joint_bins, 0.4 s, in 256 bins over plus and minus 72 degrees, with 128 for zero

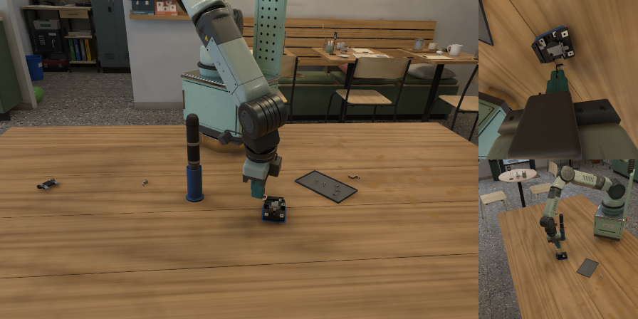R joints -28 65 34 91 -34 53 -36, 287 341 67, -24 -16 -96, 90 34 -28, 2. Camera 868 742 508, -70 -55 -45, -63 77 3

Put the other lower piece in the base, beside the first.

122 129 116 116 143 137 164 0
